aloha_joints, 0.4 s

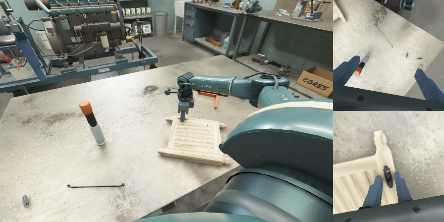R joints 58 63 -73 72 -100 74 -33, 474 -482 45, 1 0 -100, 65 -76 1, 25. L joints 110 11 -75 76 -74 113 -109, 446 19 443, 0 0 -100, 0 100 0, 110. Torso joints 402. Base. Head -40 41. Camera 94 -54 578, 58 -49 -66, -64 -77 0
[1.928, 0.199, -1.301, 1.325, -1.290, 1.971, -1.910, 1.00, 1.007, 1.108, -1.276, 1.249, -1.741, 1.287, -0.580, 0.22, 0.402, 0.000, 0.000, 0.000, -0.699, 0.716]

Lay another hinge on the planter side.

[1.928, 0.199, -1.301, 1.325, -1.290, 1.972, -1.910, 1.00, 1.024, 1.123, -1.268, 1.271, -1.739, 1.313, -0.574, 0.27, 0.402, 0.000, 0.000, 0.000, -0.698, 0.716]
